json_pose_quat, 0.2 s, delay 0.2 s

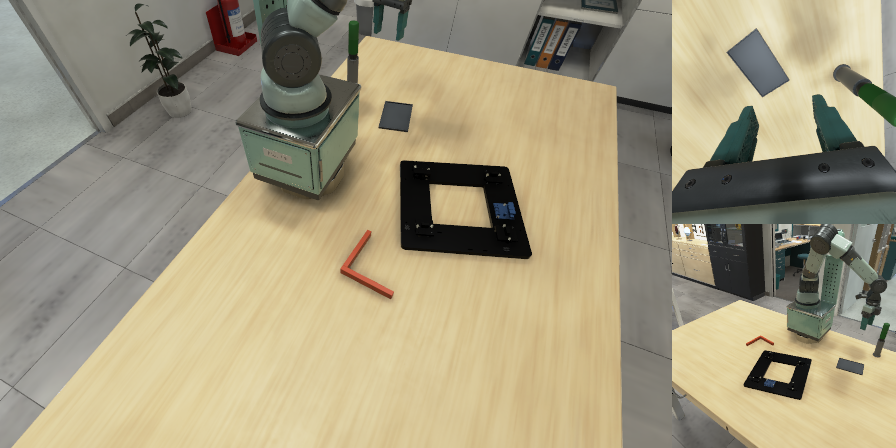R 79 378 260, -1 0 -100, -98 19 1, 63. Camera 394 -654 743, -26 55 -79, 91 42 -1
{"arm": {"position": [0.079, 0.378, 0.260], "rotation": [0.001, 0.638, -0.770, -0.003], "gripper": 0.063}}

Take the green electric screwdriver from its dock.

{"arm": {"position": [-0.008, 0.427, 0.262], "rotation": [0.001, 0.451, -0.893, -0.001]}}
